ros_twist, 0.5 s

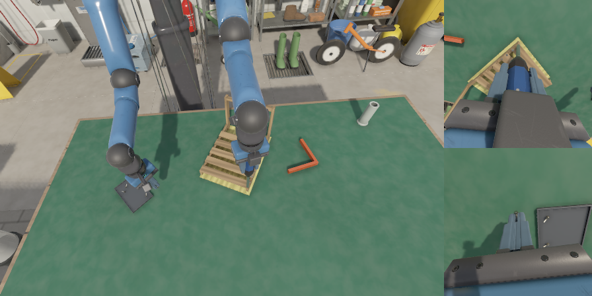R 557 -266 57, 0 15 -99, 48 -87 -13, 2. L 696 61 213, -1 1 -100, -6 -100 -1, 34. Base. Camera 1006 -95 802, -56 14 -81, 33 94 -6

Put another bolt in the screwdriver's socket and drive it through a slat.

right_twist: {linear: {x: 0.028, y: 0.204, z: 0.028}, angular: {x: 0.50, y: -0.30, z: 0.97}}
right_gripper: {position: 0.005}
left_twist: {linear: {x: 0.001, y: 0.002, z: -0.002}, angular: {x: 0.00, y: 0.00, z: 0.00}}
left_gripper: {position: 0.024}
cmd_vel: {linear: {x: 0.000, y: 0.000}, angular: {z: 0.000}}
